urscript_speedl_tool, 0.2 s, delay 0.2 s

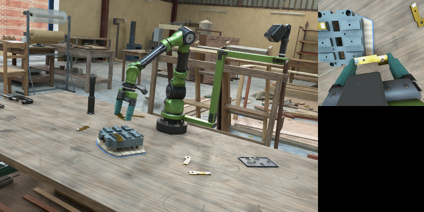R -131 418 1476, -13 99 -11, -65 -1 76, 85. Camera 532, 2 23 97, 99 -10 0

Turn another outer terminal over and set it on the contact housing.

speedl(in_tool([0.002, -0.050, 0.001, -0.05, 0.32, 0.16]), a=5)
rq_move(52)
